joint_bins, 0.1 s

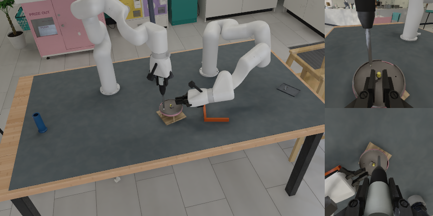R joints 81 -7 -41 119 -5 66 85, 413 -54 249, 1 0 -100, -69 -73 -1, 34. L joints 119 -77 -108 134 7 35 -111, 417 37 106, -29 -94 -21, -96 29 0, 12. Camera 1552 -257 1082, -74 13 -66, 22 97 -6

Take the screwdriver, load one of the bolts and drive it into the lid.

128 128 128 128 128 128 128 0 128 128 128 128 128 128 128 34
